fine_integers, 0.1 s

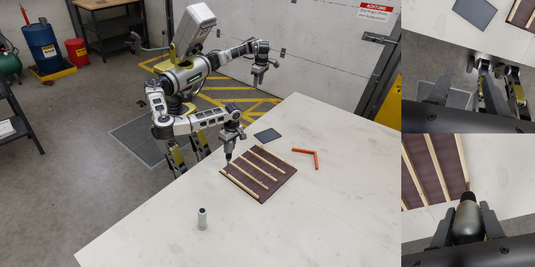R 455 -140 198, 1 0 -100, -10 -99 0, 36. L 330 291 320, 1 0 -100, 0 -100 0, 44. Base. Camera 929 -897 1011, -51 59 -63, 76 65 0
45513,-13994,19840,31365,-1638,141,3551,32990,29072,31954,-31381,-59,-88,4385,0,0,0

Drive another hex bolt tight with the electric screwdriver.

45489,-14073,19174,31352,-1651,76,2551,33068,29058,31923,-31375,-54,-75,4384,0,0,0
